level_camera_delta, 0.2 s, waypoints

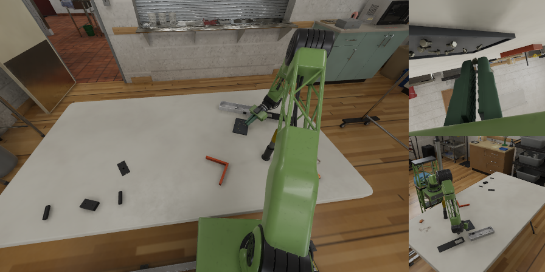R 275 714 746, -72 52 -46, 54 0 -84, 6. Base. Head 2 48. Camera 747, 0 74 67, 100 0 0

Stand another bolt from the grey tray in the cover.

R523500522513500478494 B500500500
